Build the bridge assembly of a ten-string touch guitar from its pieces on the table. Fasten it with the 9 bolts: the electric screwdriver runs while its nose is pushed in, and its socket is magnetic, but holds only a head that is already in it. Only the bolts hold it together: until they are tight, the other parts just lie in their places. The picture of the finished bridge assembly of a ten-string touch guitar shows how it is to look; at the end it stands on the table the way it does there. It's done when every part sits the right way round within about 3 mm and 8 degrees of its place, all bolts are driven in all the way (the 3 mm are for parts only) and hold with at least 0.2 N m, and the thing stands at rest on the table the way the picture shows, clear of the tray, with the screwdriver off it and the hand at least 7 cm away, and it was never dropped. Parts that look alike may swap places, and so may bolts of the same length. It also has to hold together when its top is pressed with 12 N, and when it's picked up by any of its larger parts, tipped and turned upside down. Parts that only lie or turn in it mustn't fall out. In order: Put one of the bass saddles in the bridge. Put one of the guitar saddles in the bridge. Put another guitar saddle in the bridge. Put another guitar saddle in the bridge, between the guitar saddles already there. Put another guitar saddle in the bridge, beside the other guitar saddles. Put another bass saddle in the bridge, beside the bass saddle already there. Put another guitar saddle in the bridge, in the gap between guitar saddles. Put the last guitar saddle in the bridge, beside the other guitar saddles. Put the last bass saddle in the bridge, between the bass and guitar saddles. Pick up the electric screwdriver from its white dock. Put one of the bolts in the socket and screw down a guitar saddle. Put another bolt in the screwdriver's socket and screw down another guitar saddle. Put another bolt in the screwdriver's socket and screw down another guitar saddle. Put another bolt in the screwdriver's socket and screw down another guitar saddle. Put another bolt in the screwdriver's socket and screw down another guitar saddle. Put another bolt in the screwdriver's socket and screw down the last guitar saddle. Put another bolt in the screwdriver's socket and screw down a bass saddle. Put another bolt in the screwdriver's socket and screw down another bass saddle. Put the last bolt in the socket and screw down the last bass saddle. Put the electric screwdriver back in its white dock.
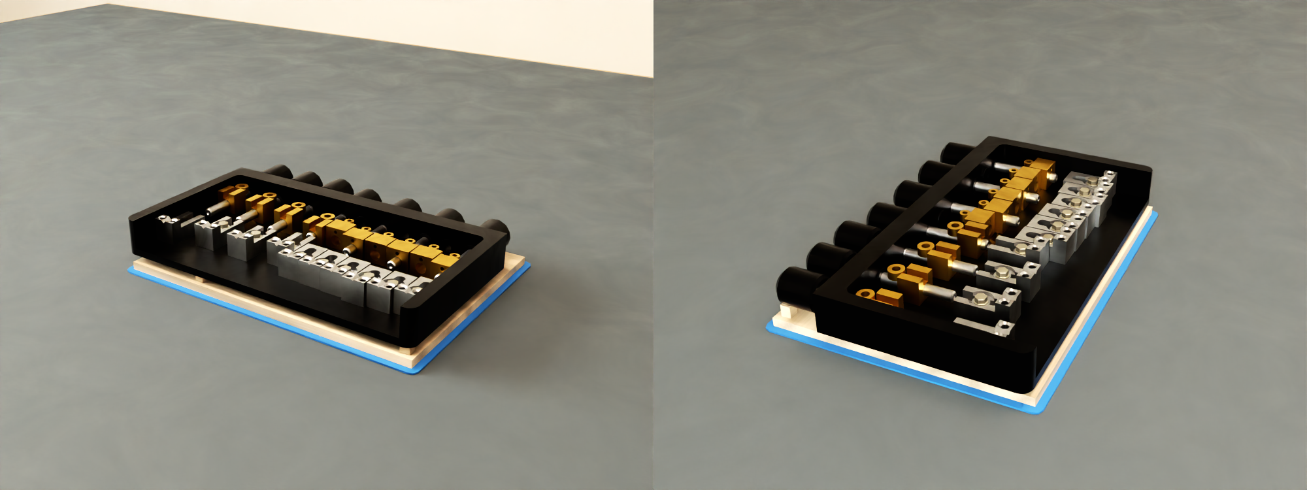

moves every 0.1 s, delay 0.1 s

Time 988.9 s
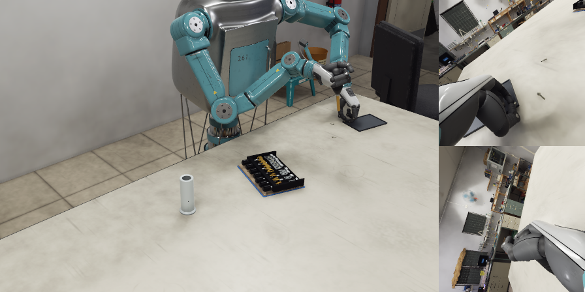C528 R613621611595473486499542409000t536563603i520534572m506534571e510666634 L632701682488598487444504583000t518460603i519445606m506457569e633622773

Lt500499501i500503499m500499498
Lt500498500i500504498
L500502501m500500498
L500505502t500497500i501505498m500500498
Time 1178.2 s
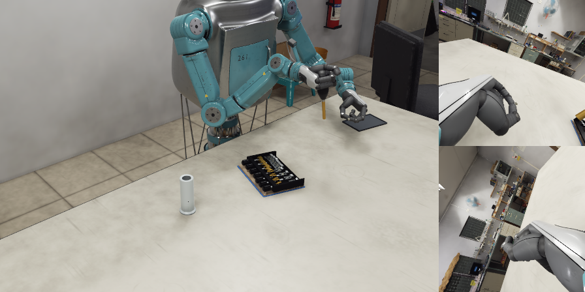C528 R600621600596479483491534406000t536563603i520534572m506533571e503670639 L618677633447546429417488554000t518459605i519447607m506455563e607665750

R521502519506496497500e512494494 L480494506490508509500
R521502518506496497500e512494495 L484492504492507507500
R518503516504497498500e510495496 L489491500495504505500
R513502513503498499500e507496497 L495491497
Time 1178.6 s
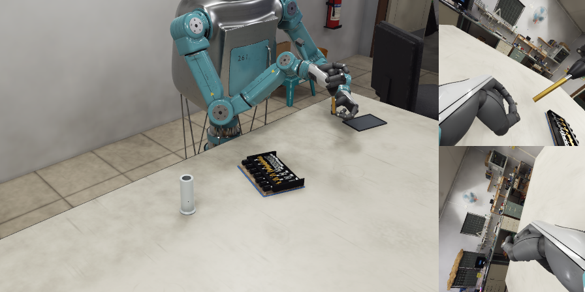C528 R609621608596475486497541409000t536563603i520534572m506533571e508668638 L609674635435529430425487565000t518459605i519447607m506455563e610662756

R506501507 L498494497
R502500502
L500499500
hold
hold
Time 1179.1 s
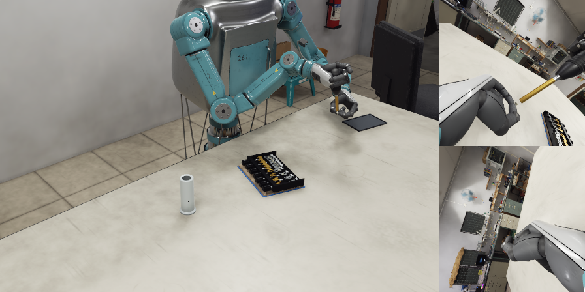C528 R612622611596475487499543410000t536563603i520534572m506533571e510667637 L608672634434528430425486565000t518459605i519447607m506455563e610662755

hold
R500499500501500500500m499511486
hold
Ri502510484
hold
Rm500511486
L500499500499501500500
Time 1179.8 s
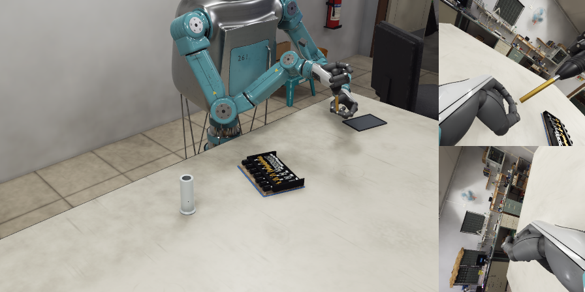C528 R612622611596474486499544410000t536563603i519534572m505534571e510667637 L608672634434528430425486565000t518459605i519447607m506455563e610662755

Rm501511486 L499497499496502500500
L498496499493502501500
L498497499491502502500t500494498
L499498498491501502500
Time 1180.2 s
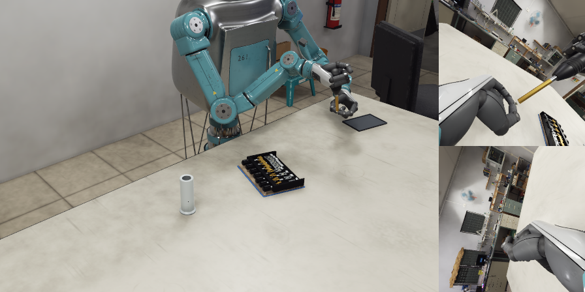C528 R612622611596474486499544410000t536563603i519534572m505533571e510667637 L608671634432524430427489567000t518459605i519447607m506455563e611661755

L500498498493501502500
L500499499495501501500
Lt501495497
hold
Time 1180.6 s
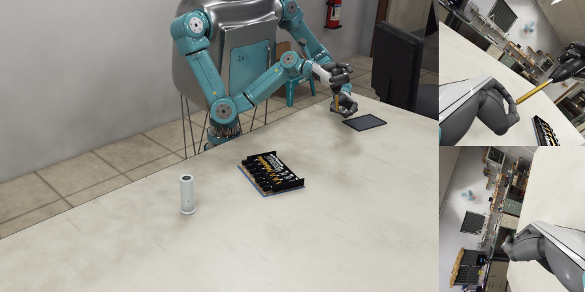C528 R612622611596474487499543410000t536563603i519534572m506533571e510667637 L607670633431515430428495570000t518459606i519447607m506455563e615658755

L500499499
L500500499
L500500498
hold
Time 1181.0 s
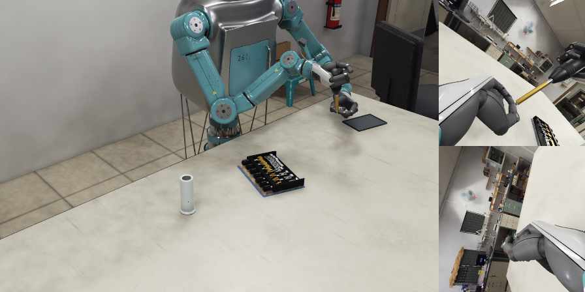C528 R612622611596475487499543410000t536563603i519534572m506534571e510667637 L607670633431514430428495570000t518459606i519447607m506455563e615658755

L500500498
hold
hold
L499500500501500500500
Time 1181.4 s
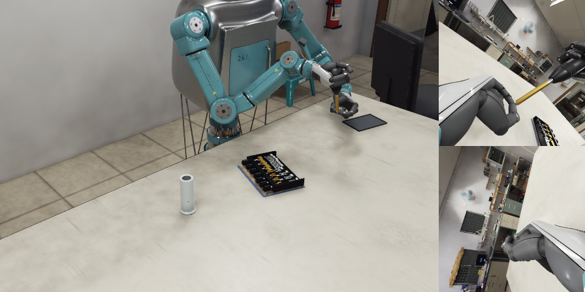C528 R612622611596475487499543410000t536563603i519534572m506534571e510667637 L608670632431514430428495570000t518459606i519447607m506455563e615659755

L499499501505499499500
L499498501509498498500
L500497501511498498500
L500498501510497498500
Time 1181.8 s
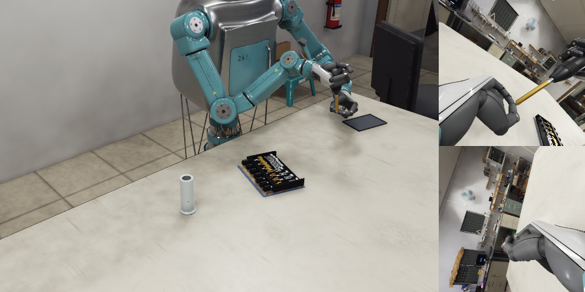C528 R612622611596475487499543410000t536563603i519534572m506534571e510666637 L607670633432520430427492568000t518459606i519447607m506455563e615658755

L500499501505494497500
L499500501500492495500
L499500501498491495500
L499500500497490495500
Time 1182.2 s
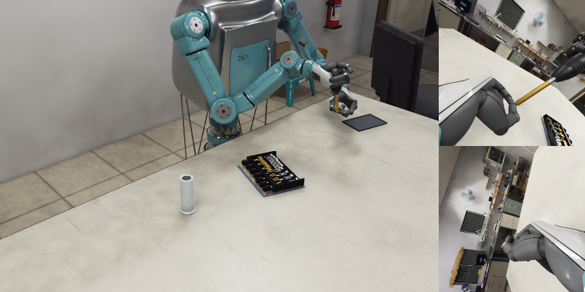C528 R612622611596475487499543410000t536563603i519534572m506534571e510667637 L608670633439529427422490562000t518459606i519447607m506455563e607664754

L499500500497490495500
L498500500498491496500
L499500500499495498500
Li501507495
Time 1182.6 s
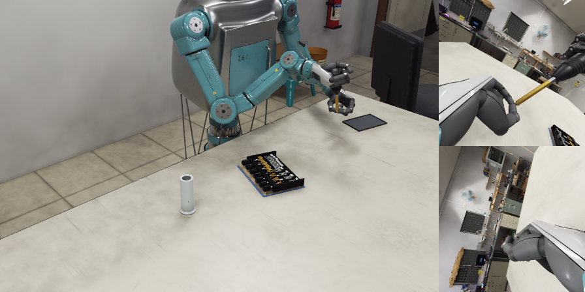C528 R612622611596475487499543410000t536563603i519534572m506534571e510667637 L608670633451530418414497550000t518459606i519447607m506455563e594671754

hold
hold
hold
Rm500511486
L500499500
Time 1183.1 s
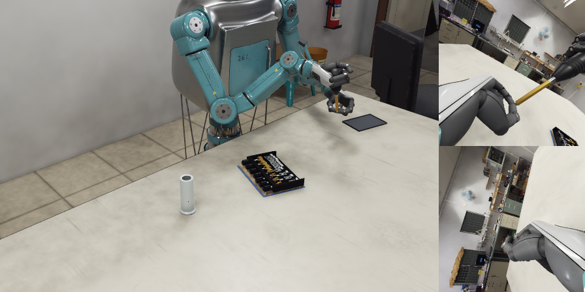C528 R612622611596474487499543410000t536563603i519534572m506534571e510667637 L608670633453530417413498549000t518459606i519447607m506455563e592671753

hold
hold
hold
L500500500
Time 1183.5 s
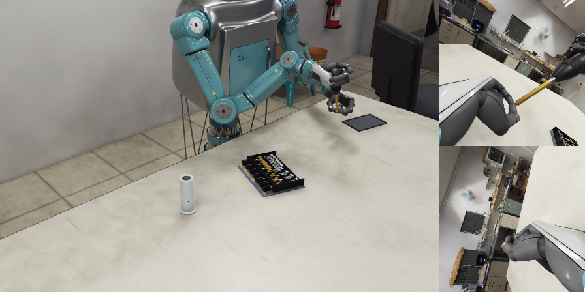C528 R612622611596475487499543410000t536563603i519534572m505534571e510667637 L608670633453530417413498549000t518459606i519447607m506455563e592671753

L500501501
hold
L500501501
hold
hold
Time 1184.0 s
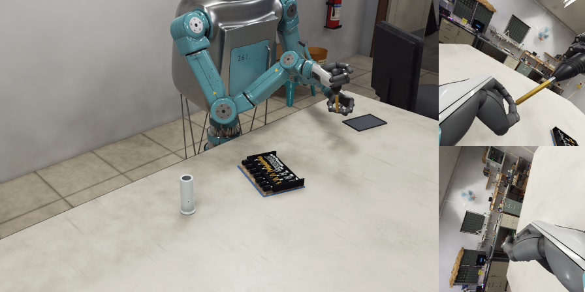C528 R612622611596474487499544410000t536563603i519534572m505534571e510667637 L608670633453530417413498549000t518459606i519447607m506455563e592671754

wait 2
L500500500499502501500
L500500500498506503500
L501500500497510504500
L501500500496511505500
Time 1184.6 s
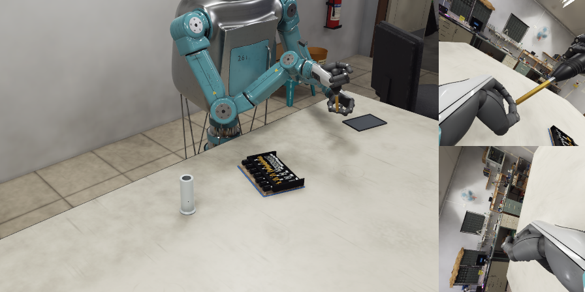C528 R612622611596474486499544410000t536563603i519534572m505534571e510667637 L608670633449528419415497553000t518459606i519447607m506455563e596669755

L501500500496511505500
L499499499496512505500t501495498
L501499500497509505500
L503499500497504503500
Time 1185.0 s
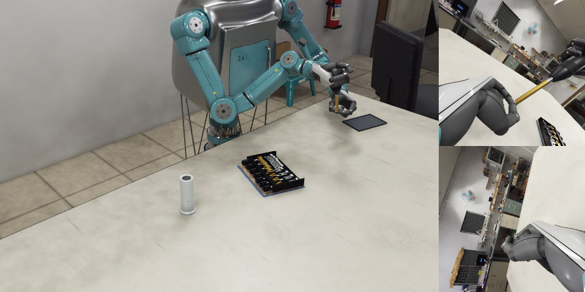C528 R612622611596474486499543410000t536563603i519534572m505534571e510667637 L607669633434519428426495567000t518459605i519447607m506455563e616657756

L502499500497501501500
L500499500
hold
L499500499
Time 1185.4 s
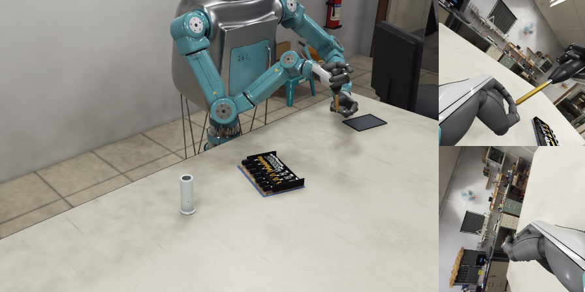C528 R612622611596474487499544410000t536563603i519534572m505534571e510667637 L608669633431514429428496569000t518459606i519447607m506455563e625649755

Lt501493496i501505498
L500501498
L499501498
L499501498
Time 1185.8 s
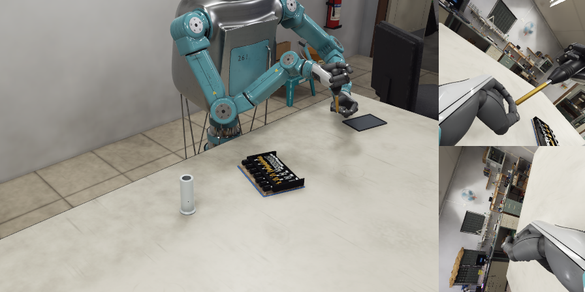C528 R612622611596475487499543410000t536563603i519534572m505534571e510667637 L608669633431514429428496569000t518458606i519448606m506455563e625649754

hold
hold
L498499499501501500500
L498499500505500499500
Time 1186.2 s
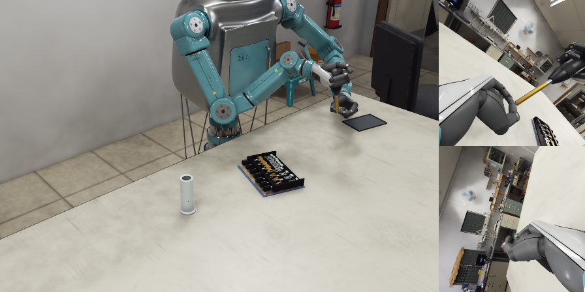C528 R612622611596475487499543410000t536563603i519534572m505534571e510667637 L607669632431514429428495569000t518458606i520448606m506455563e625649754

L499499501508499499500
L501499503510497498500
L502499502510497497500
L501500501506494497500t500495497i500504498
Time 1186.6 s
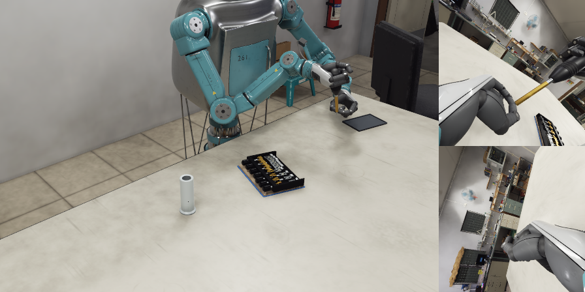C528 R612622611596475487499543410000t536563603i519534572m505534571e510667637 L607669633432523430427490568000t518458606i520448607m506455563e616657755

L500500500501492496500m500500501
L499500500498490495500t500494497i501504498
L499500500497490495500i501505498
L499500500497490495500t501493496i501505497
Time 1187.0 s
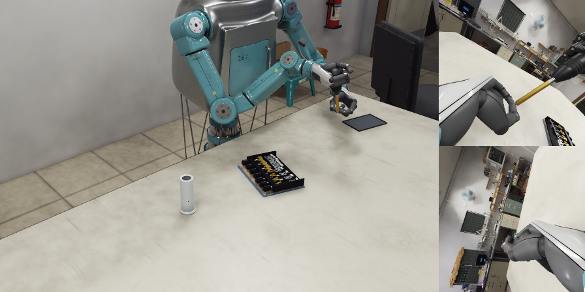C528 R612622611596474487499543410000t536563603i519534572m505534571e510667637 L608669633441529424420492559000t518458606i519448607m506455563e606664755

L499500501498491496500i501506497
L499500501499494497500m500500499
hold
hold
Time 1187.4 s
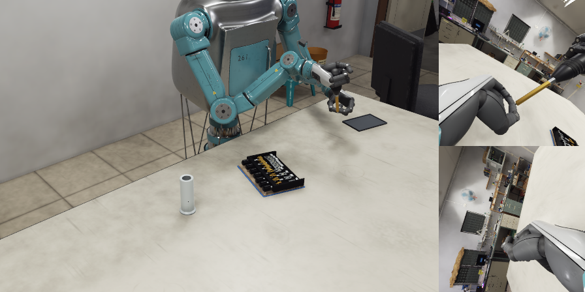C528 R612622611596474487499543410000t536563603i519534572m505534571e510667637 L608669633453530417413498549000t518458606i519448607m506455563e594670754

hold
hold
hold
hold
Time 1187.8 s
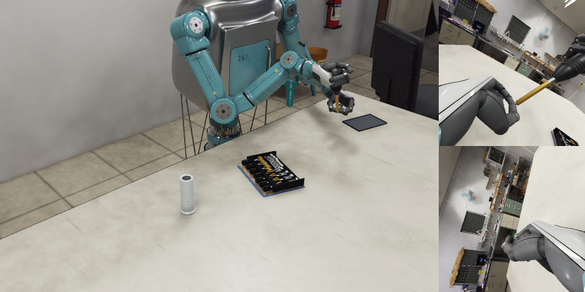C528 R612622611596474487499543410000t536563603i519534572m505534571e510667637 L608669633453530417413498549000t518458606i519448607m506455563e594671754

hold
Lt501494497i501504498m500500501
Lt500500498i500499499m500501505
Lt500506501i499493501m500501509
Rm501510485 Lt499508501i498492501m500500508
Lm500500506
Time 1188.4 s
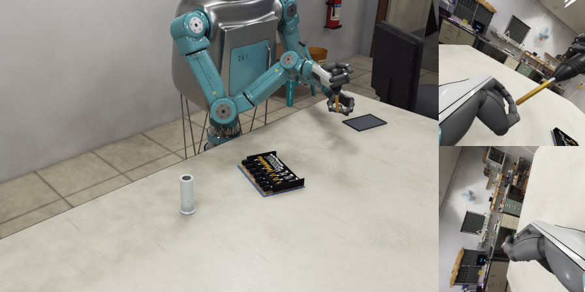C528 R612622611596474487499543410000t536563603i519534572m505534571e510667637 L608669633453530417413498549000t518461606i519445607m506456569e594671754

Lm500501503
Li500499500m500500502
hold
L500500500m500500501
L500501500
L500502501
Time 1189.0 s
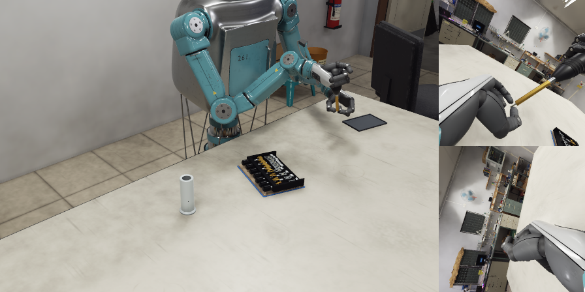C528 R612622611596474486499544410000t536563603i519534572m506533571e510667637 L608670633453530417413498549003t517466607i518440608m507456574e594671754

L501504502
L501506503
L501507504
L501505503
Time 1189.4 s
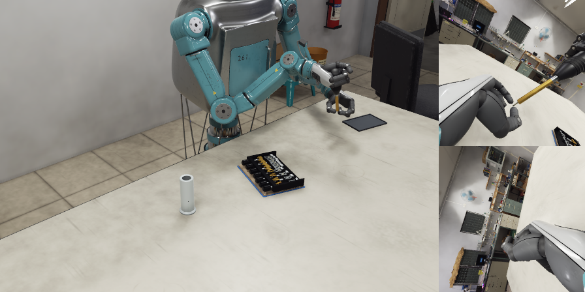C528 R612622611596474486499544410000t536563603i519534572m506533571e510667637 L609671633453530417413498549003t517466607i518440608m507457574e594670755

hold
Rm500511486
hold
hold
hold
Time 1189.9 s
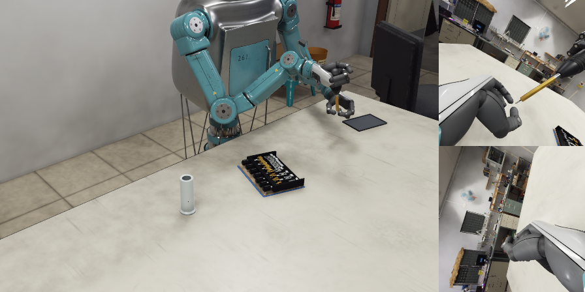C528 R612622611596474486499544410000t536563603i519534572m506533571e510667637 L609672634453530417413498549003t517466607i518440608m507457574e594670756

hold
hold
hold
hold
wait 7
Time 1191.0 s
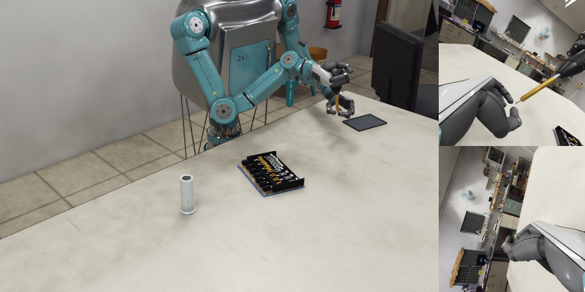C528 R612622611596474486499544410000t536563603i519534572m506533571e510667637 L609672634453530417413498549003t517466607i518440608m507457574e594670756

hold
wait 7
Rm500511486
hold
hold
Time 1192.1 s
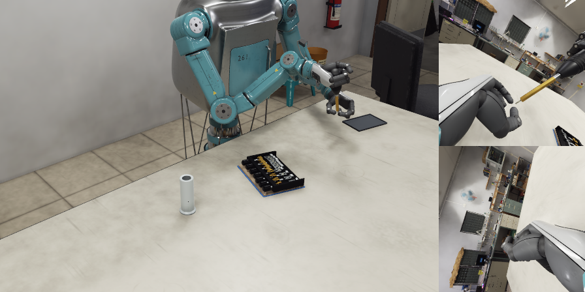C528 R612622611596474486499544410000t536563603i519534572m505534571e510667637 L609672634453530417413498549003t517466607i518440608m507457574e594670756

hold
hold
hold
hold
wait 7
